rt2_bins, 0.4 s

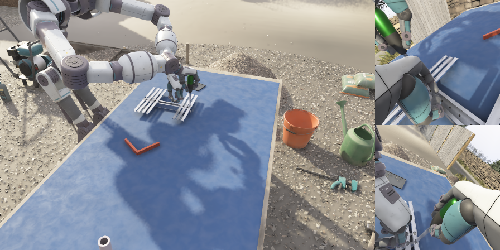R 813 -49 174, 11 12 -99, 57 81 16, 16, tips 24 41 153, 33 77 155, 9 77 155. L 711 -27 45, 0 -20 -98, -86 50 -10, 0, tips 24 -44 134, 27 -72 135, 8 -55 93. Base. Camera 1220 -1434 968, -23 77 -59, 95 30 2

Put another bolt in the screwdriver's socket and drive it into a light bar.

0 128 128 122 128 128 128 254 128 128 128 128 128 128 128 128 128 128 128 128 128 128 128 255 128 128 128 128 128 128 128 128 128 128 128 128
